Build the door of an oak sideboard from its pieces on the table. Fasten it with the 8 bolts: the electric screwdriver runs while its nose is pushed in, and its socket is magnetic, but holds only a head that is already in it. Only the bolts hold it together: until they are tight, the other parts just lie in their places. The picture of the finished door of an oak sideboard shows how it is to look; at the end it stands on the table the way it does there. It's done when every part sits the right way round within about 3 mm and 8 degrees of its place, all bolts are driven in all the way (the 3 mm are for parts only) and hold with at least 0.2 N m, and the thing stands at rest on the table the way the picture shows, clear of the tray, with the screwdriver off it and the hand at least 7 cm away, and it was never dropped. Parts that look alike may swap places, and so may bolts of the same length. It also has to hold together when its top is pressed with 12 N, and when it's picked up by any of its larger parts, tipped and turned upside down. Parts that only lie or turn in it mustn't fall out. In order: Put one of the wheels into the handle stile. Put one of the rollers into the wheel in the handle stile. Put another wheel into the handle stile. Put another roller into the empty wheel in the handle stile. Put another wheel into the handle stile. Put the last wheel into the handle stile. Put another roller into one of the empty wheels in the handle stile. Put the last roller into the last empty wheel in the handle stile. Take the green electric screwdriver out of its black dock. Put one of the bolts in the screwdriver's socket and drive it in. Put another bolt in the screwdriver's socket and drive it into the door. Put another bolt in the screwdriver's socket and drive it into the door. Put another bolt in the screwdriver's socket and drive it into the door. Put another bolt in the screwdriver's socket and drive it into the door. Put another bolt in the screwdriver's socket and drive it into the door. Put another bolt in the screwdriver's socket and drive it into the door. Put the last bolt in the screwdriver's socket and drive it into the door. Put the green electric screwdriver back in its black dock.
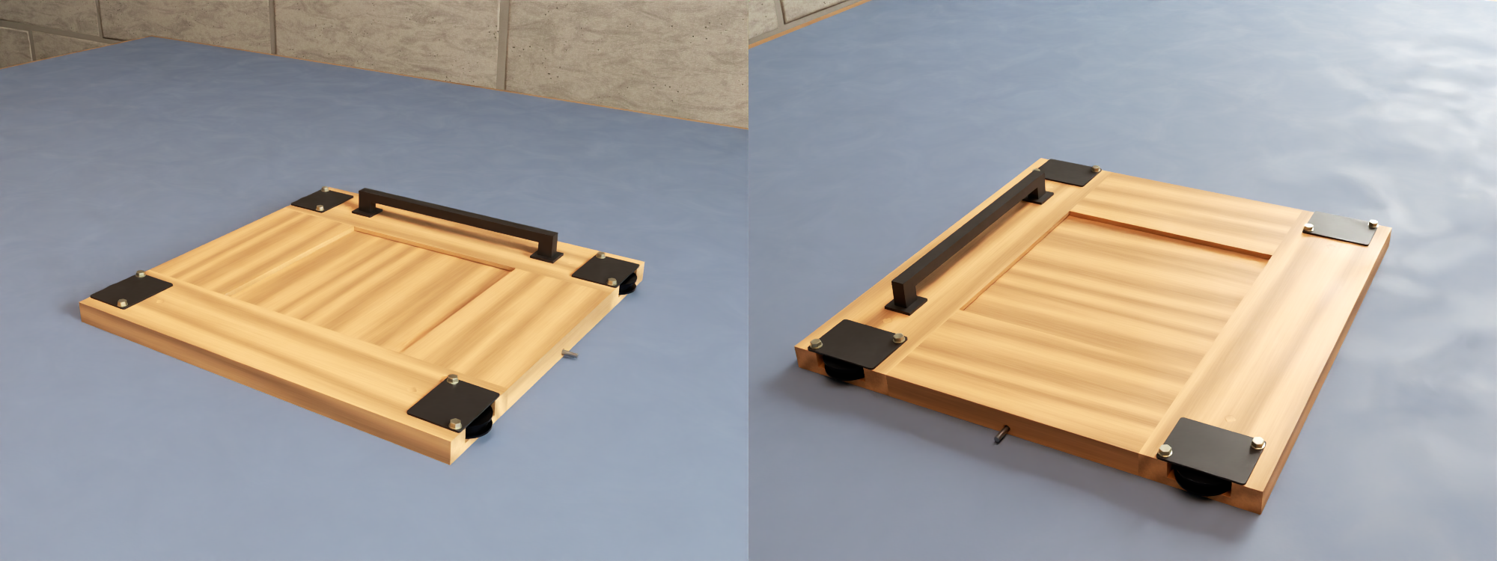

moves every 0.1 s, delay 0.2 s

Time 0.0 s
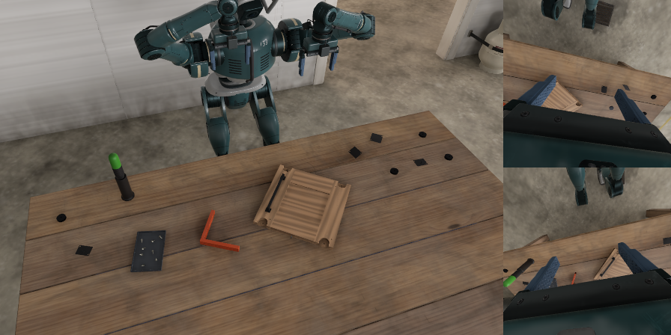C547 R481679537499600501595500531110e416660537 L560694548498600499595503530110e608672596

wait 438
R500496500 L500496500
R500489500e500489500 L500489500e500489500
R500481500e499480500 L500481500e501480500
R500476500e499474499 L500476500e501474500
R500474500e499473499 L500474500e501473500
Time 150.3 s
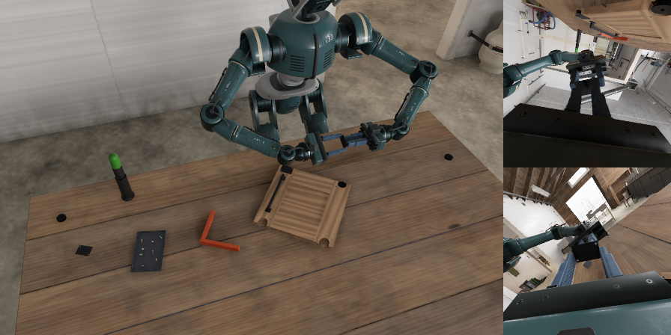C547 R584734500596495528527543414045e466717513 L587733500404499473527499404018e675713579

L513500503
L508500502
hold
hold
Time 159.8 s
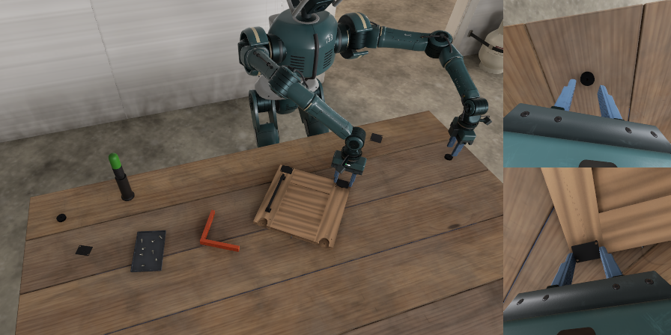C547 R588766477498600496407500536045e528674505 L700763519500600503495503400042e682685587

hold
R498503500e496505497
R497502500
hold
R499502500
R499501500
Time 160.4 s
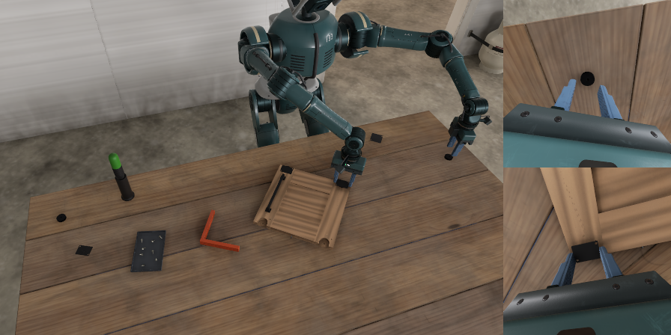C547 R588766477498600496407500536045e526675505 L700763519499600503495503400042e682685587

hold
hold
hold
hold
hold
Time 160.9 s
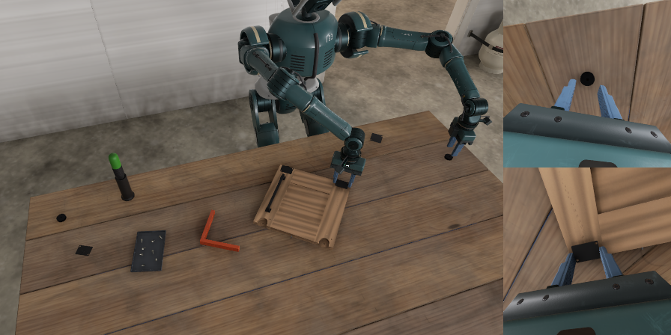C547 R588766477498600497407500536045e526676505 L700764519499600503495503400042e682685587

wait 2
R500501501e499504499
R501501501
R501501501e498507499
R501501500 Le500500500
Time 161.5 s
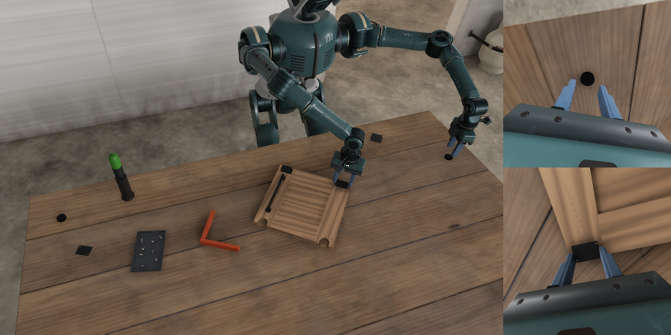C547 R588766477498600497407500536045e526676504 L700764519499600503495503400042e682685587

R501503500
R501503500
hold
R500501500
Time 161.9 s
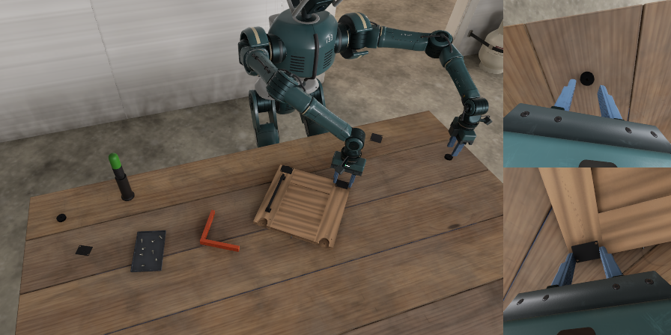C547 R588767478498600497407499536045e526678504 L700763518499600503495503400042e682685587

hold
R500502500
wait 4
R500502498
R500502497
hold
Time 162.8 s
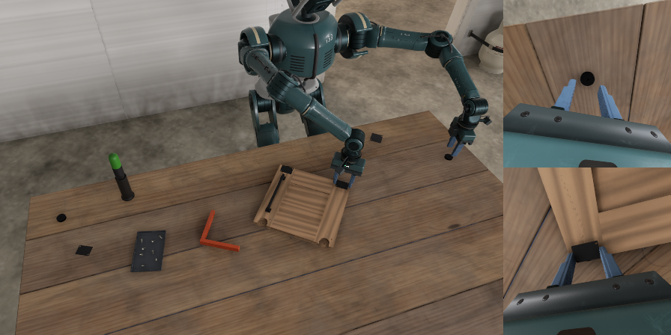C547 R588768478498600497407499536045e526678504 L700763519500600503495503400042e682685587

hold
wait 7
R500501499500500500514
R500501499500500500511
R500501499
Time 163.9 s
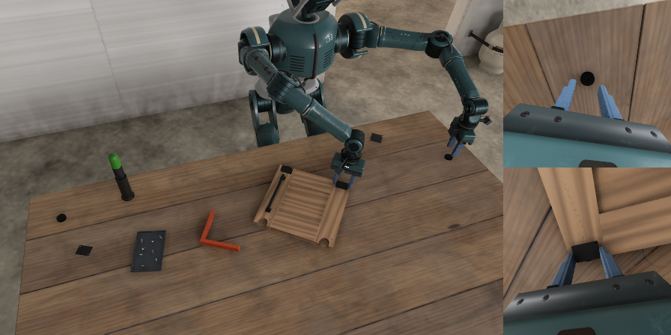C547 R588768477498600497407499536045e526679504 L700763519500600503495503400042e682685587

hold
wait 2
R500499500
R500495500
R500488501
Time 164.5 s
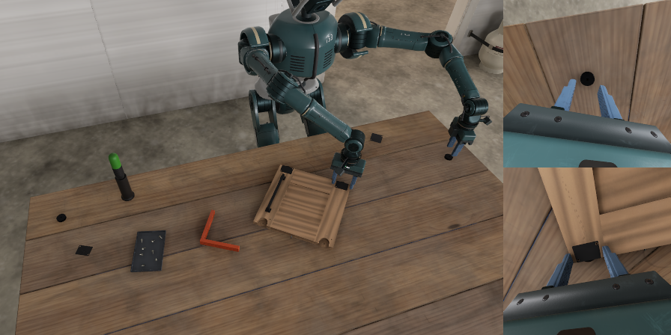C547 R588768477498600497407500536056e526679504 L700763519499600503495503400042e682685587

R499481502
R499478501
R499482501
R500489501
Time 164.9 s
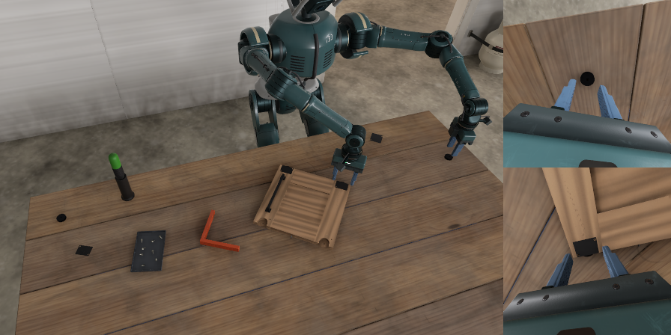C547 R588762477498600497407500536056e525675504 L700763519499600503495503400042e682685587

R501495500
R500499500
R500500500
hold
